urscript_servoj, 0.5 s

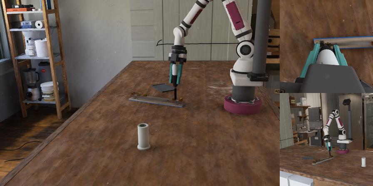R joints 13 17 126 14 43 -111, 325 -13 127, 10 24 -96, 91 -41 -1, 30. Camera 206 1356 516, 20 -93 -31, -98 -20 -4
servoj([0.2328, 0.2986, 2.2021, 0.2497, 0.7455, -1.9342])
rq_move(159)

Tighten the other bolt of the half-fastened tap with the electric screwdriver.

servoj([0.2297, 0.2967, 2.1961, 0.2308, 0.7634, -1.9691])
rq_move(255)
